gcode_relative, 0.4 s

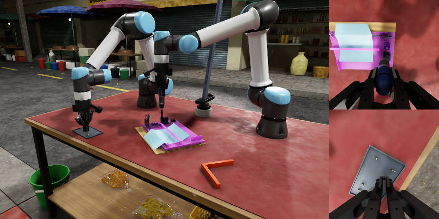R 632 -343 42, 0 0 -100, 93 38 0, 6. L 339 -82 207, 1 0 -100, -50 -87 -1, 29. Camera 1262 601 482, -77 -56 -31, -58 81 0

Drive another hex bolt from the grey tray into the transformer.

T1 G91 G1 X-12.1 Y-10.1 Z-1.1 A0.0 B0.0 C0.0 S0.3
T2 G91 G1 X0.0 Y0.0 Z0.0 A0.0 B0.0 C0.0 S0.0
